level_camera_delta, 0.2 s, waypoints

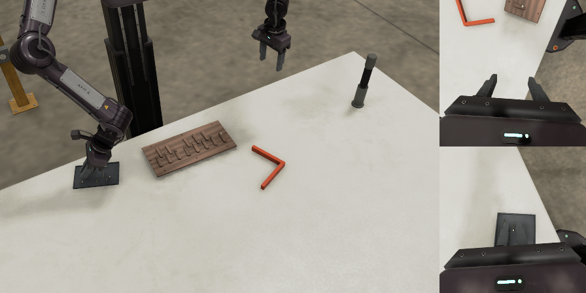R -445 1117 912, -55 82 -15, -27 0 96, 12. L 173 894 1211, 0 100 0, -65 0 76, 68. Base. Camera 1148, 0 74 68, 100 0 0

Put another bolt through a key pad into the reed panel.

R500504500500499500500 L500500500 B500500500
